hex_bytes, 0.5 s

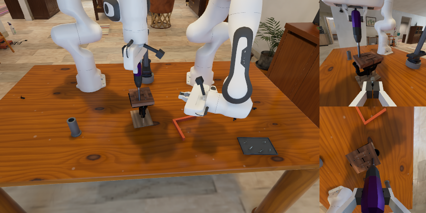R -86 355 691, -1 100 -2, -19 -2 -98, 32. L 106 489 685, -94 0 35, 35 0 94, 2. Camera 669, 1 63 78, 100 -1 0

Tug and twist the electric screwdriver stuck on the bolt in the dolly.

A0B7AC547800800800B46800800800800800800FFF
